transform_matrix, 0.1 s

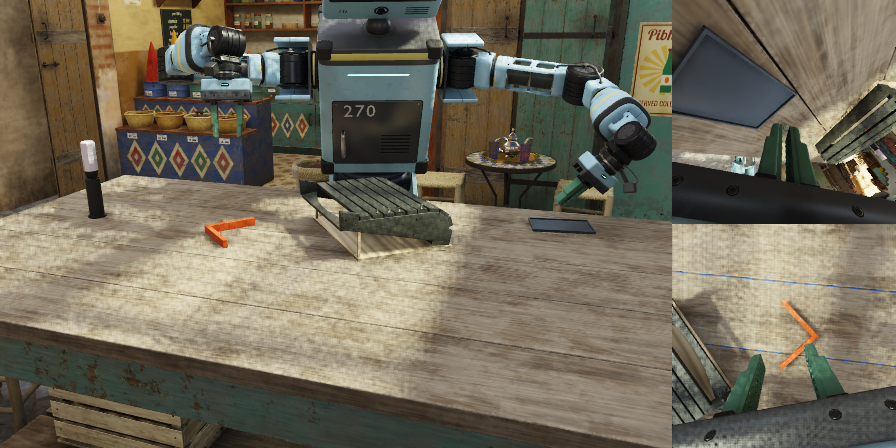R 485 -371 254, 26 0 -97, 0 -100 0, 44. L 462 439 79, -18 -66 -73, 44 -71 55, 6. Base. Camera 1900 -98 498, -95 -1 -32, -1 100 -1
right matrix: 0.965 -0.001 0.261 0.485 0.000 -1.000 -0.003 -0.371 0.261 0.003 -0.965 0.254; gripper: 0.044
left matrix: 0.881 0.438 -0.176 0.462 0.222 -0.713 -0.665 0.439 -0.417 0.547 -0.726 0.079; gripper: 0.006
base: 0.000 0.000 0.000

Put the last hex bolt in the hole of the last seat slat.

right matrix: 0.965 0.000 0.262 0.485 0.000 -1.000 -0.002 -0.371 0.262 0.002 -0.965 0.255
left matrix: 0.936 0.297 -0.189 0.468 0.108 -0.755 -0.647 0.433 -0.335 0.585 -0.739 0.084; gripper: 0.000
